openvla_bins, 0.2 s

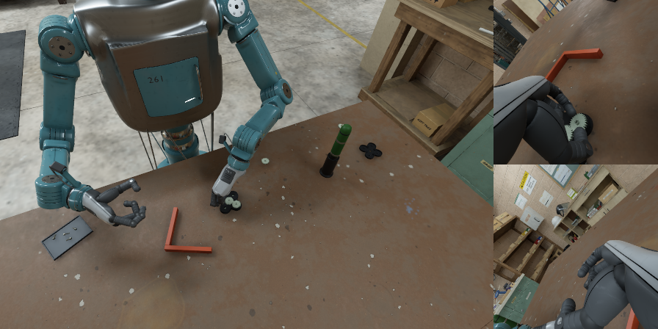R -246 79 629, 90 -32 28, 42 82 -40, 25, tips 17 19 107, 16 75 107, 6 44 74. L -78 110 840, -8 60 80, 49 -67 56, 12, tips 17 -29 107, 18 -66 107, 6 -46 63. Base. Camera 744, 3 -61 -79

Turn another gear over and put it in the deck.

128 128 128 128 128 128 66 128 128 128 128 128 128 128 128 128 128 125 124 128 128 128 37 127 130 128 128 126 128 128 128 128 128 128 128
